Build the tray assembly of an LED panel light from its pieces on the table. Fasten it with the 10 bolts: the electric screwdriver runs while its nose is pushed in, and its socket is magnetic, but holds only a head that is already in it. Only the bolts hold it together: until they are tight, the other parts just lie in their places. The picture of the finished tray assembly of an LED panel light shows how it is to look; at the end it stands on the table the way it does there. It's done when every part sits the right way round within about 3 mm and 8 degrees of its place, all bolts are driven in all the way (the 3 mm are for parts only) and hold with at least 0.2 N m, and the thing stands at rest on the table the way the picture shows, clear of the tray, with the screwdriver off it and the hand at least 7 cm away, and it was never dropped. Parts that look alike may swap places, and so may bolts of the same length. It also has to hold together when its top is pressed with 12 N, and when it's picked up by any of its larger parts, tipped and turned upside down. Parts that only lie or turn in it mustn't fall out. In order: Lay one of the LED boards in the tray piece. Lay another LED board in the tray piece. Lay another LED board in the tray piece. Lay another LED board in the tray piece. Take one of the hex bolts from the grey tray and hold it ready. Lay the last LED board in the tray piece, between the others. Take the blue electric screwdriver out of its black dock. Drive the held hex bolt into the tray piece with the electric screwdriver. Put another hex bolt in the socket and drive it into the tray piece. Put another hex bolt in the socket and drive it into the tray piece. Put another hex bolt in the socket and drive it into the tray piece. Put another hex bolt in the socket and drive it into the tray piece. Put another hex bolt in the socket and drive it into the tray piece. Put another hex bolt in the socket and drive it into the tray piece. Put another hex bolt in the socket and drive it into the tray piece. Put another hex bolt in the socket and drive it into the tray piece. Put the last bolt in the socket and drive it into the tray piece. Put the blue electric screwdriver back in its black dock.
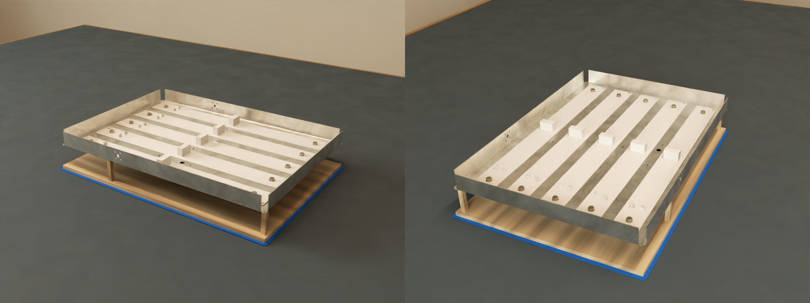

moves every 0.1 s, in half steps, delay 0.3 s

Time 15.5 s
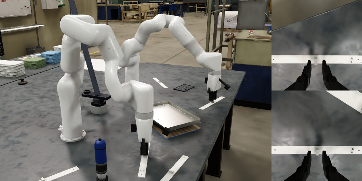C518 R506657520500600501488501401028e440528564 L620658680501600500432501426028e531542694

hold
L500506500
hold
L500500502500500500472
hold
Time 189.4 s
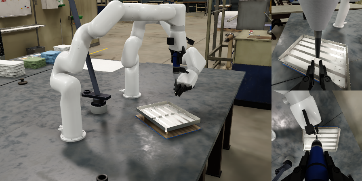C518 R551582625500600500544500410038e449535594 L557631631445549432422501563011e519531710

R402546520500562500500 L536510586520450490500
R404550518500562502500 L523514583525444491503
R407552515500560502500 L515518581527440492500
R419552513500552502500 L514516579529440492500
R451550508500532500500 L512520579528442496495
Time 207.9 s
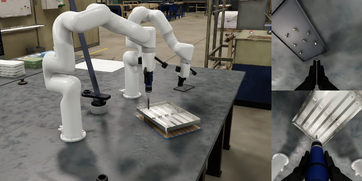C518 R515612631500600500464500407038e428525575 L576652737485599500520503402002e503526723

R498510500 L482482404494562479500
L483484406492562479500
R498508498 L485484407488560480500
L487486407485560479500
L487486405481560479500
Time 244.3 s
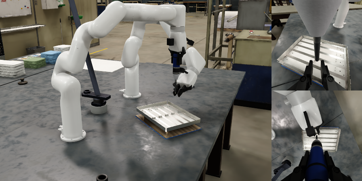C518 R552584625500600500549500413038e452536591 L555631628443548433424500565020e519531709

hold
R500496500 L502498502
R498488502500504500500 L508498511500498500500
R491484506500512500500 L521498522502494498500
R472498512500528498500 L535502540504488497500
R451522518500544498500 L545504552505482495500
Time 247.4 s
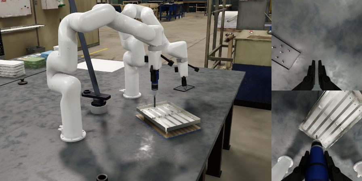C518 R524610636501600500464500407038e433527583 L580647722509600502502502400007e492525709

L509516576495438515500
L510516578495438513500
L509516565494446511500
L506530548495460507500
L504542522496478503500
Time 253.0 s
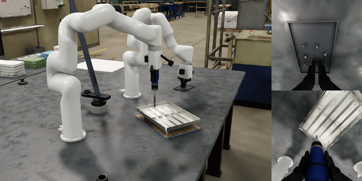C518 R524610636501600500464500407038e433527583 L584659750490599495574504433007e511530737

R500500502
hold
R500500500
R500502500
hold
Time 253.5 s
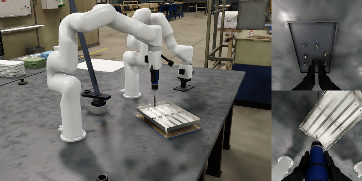C518 R524611636501600500464500407038e434527583 L584659750490599495574504433007e511530737

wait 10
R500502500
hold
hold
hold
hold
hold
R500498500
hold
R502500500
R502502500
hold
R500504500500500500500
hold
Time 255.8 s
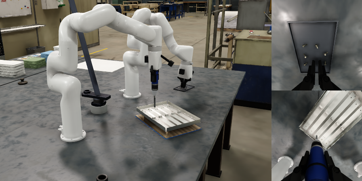C518 R524611636500600500464500407038e434527584 L584659750490599495574504433007e511530737

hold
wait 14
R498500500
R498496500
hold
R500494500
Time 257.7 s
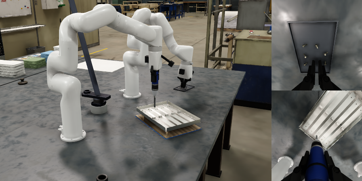C518 R524611636500600500464500407038e434527584 L584659750490599495574504433007e511530737

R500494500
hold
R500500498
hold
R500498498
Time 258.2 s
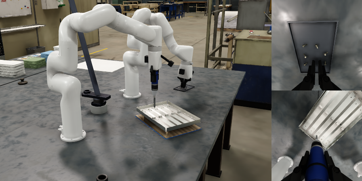C518 R524611636500600500464500407038e434527583 L584659750490599495574504433007e511530737

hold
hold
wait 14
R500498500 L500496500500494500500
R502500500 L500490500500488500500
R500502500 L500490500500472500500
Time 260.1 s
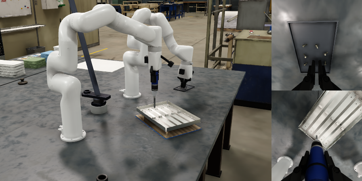C518 R523612636500600500464500407038e433527583 L584659750490599495574504433007e511530737

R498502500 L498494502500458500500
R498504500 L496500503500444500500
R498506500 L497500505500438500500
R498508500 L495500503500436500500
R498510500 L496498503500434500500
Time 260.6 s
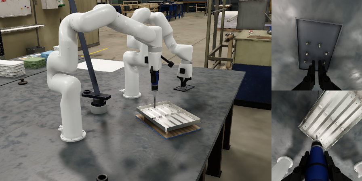C518 R524612636500600500464500407038e434527583 L584658750492599493588504452007e510529735

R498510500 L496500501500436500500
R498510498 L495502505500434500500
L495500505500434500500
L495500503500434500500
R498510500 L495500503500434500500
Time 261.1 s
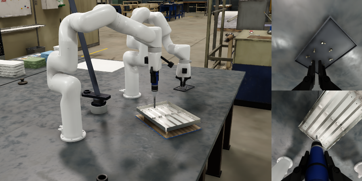C518 R524613636500600499464500407038e434527584 L583658751497599489600504509007e509528733

R500510500 L495500503500436500500
L497498505500436500500
R498510498 L493502504500436500500
R500512498 L497500505500436500500
L493502506500434500500
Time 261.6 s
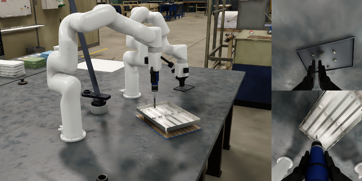C518 R524613636501600500464500407038e434527584 L582658752504599489577504563007e507527730

L495500505500438500500
L494500501500444500500
R498510498 L499504504500460500500
L500512500500478500500
L500512500500490500500
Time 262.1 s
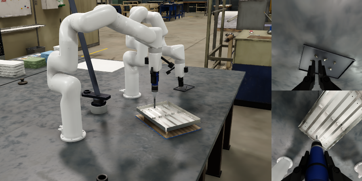C518 R524613636500600500464500407038e434527584 L580658754509599493530505595007e505526728

hold
L500500500
R498512498
hold
R498512498
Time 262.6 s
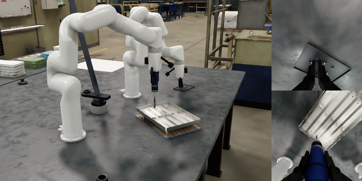C518 R524613636500600500464500407038e434527584 L580659754510599494515504599007e506527728

hold
hold
hold
hold
hold
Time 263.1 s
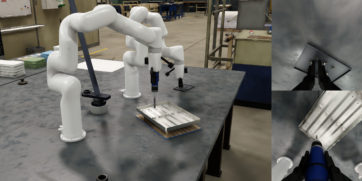C518 R524613636500600500464500407038e434527584 L580659754510599494515504599007e506527728

hold
hold
hold
hold
hold
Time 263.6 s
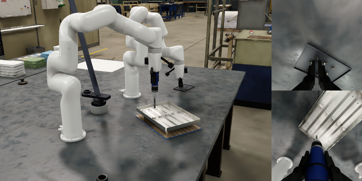C518 R524614636500600500464500407038e434527584 L580659754510599494515504599007e506527728

hold
hold
hold
hold
hold
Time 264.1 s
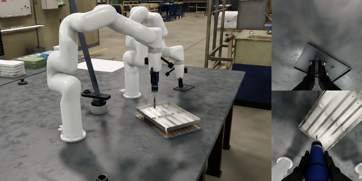C518 R524614636500600500464500407038e434527584 L580659754510599494515504599007e506527728

hold
hold
hold
hold
hold
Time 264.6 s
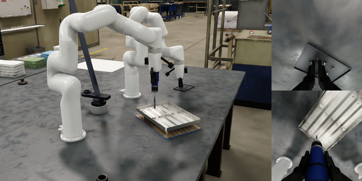C518 R524614636500600500465500406038e434527584 L580659754510599494515504599007e506527728

hold
hold
hold
hold
hold
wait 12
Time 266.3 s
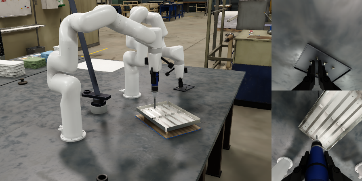C518 R524614636500600500464500407038e434527584 L580659754510599494515504599007e506527728

hold
R498508498 L500494500500506500500
R498504498 L500488500500514500500
R498502498 L502486498500528498500
R498500498 L501492496499542496500
R498500498 L498496492499554496500
R498500498 L498498492499558496500
L500500490497560496500
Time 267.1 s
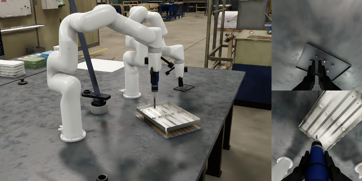C518 R524613636500600500464500407038e434527584 L580657754510599492529504596007e505526727

L500502490495560497500
R498502500 L498502490495562497500
R498504500 L498500492497562496500e501502514
R498508500 L498500490496564499500
R498510500 L498500492496562499500
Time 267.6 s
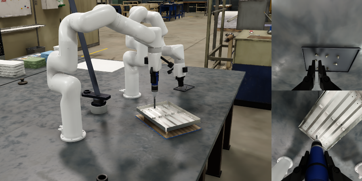C518 R523613636501600500464501407038e434527583 L580657751508599485573504568007e505527728

L498500492496560499500
R498510500 L496502493494560499500
R500510498 L498500492494560499500
R500510498 L496500493494562501500
R498510498 L499498494496556501500
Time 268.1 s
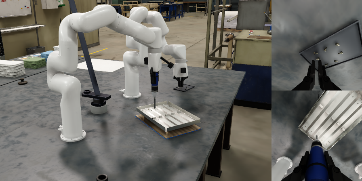C518 R523614636501600500465500406038e434527584 L579657749500598480598504518007e507527732

L497500495496548501500
L499506496498532500500
L502510498498516500500
L500512498
L500504500500502500500
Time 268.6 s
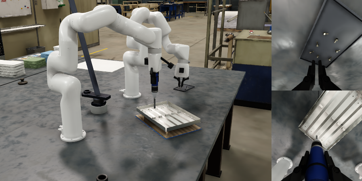C518 R524614636501600500464500407038e434527584 L578657747489597479595504469007e509529735

hold
hold
hold
hold
hold
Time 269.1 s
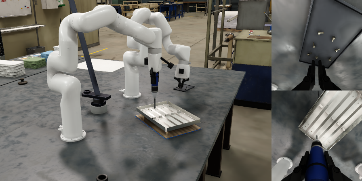C518 R524614636501600500464500407038e434527584 L578659746488597479593504464007e510529736

hold
hold
hold
hold
hold
hold
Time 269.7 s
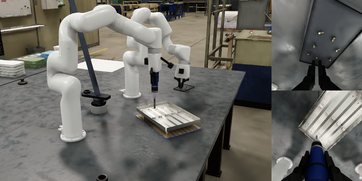C518 R524614636501600500464500407038e434527584 L578659746488597479593504464007e510529736

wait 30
R498504500 L500502502500502500500
R498496500 L498504502500506500500
R498484500 L498506502500508500500
R498472498500502502500 L498508500500508500500
R507446493500512502500 L500508500500506500500
R520420486498524502500 L500506500
R535418472500540500500 L500506500
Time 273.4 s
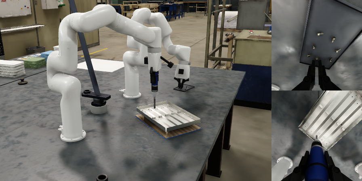C518 R523612636501600500464501407038e433527583 L578660747487597479592504460007e511530737

R546426458500554500500 L500506502
R553434450500562500500e515506513 L500504500
R556436454502562498500
R554438456500562498500
R555438450500562498500
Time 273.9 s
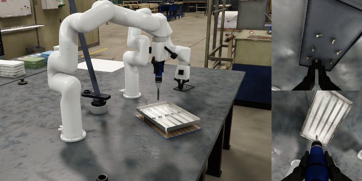C518 R532595628499600500432499427038e435528583 L578661747487597479591504459007e512530738

R548442453500558500500
R543448459500554500500 L500504500500500500493
R531462471500540500500
R522472479500526498500
R512482487500514498500
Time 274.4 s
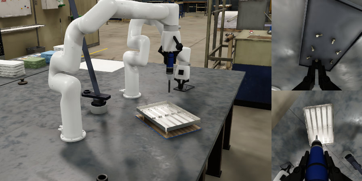C518 R544580617499600500404499473038e444531588 L578661747487597479591504459007e512530738

L498504500
hold
R500498500500500500500
L500500500
hold
